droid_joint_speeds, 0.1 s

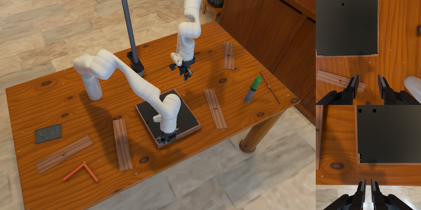R joints 10 53 -29 63 24 70 144, 623 -101 890, 0 0 -100, -1 100 0, 12. L joints 20 9 -13 115 3 57 56, 333 161 981, 0 0 -100, -100 1 0, 42. Camera 1078 -391 1966, -51 27 -82, 45 89 1

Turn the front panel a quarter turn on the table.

[0.00, 0.00, 0.00, 0.00, 0.00, 0.00, 0.00, 0.88, 0.19, 0.04, 0.04, 0.13, 0.02, -0.17, -0.93, 0.53]
